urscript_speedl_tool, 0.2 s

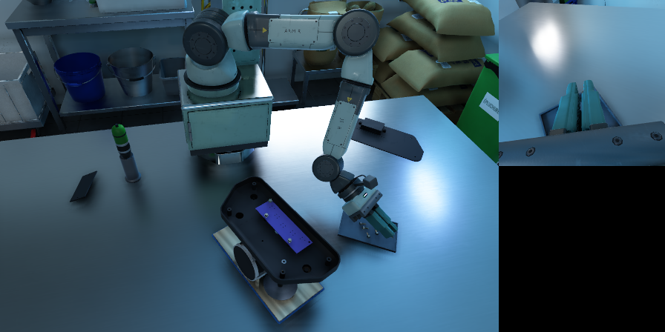R 366 713 510, 67 43 -61, -67 0 -74, 8. Camera 1517, 1 69 72, 100 -2 0

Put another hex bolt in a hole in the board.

speedl(in_tool([0.153, 0.003, -0.073, 0.00, 0.00, 0.00]), a=5)
rq_move(254)
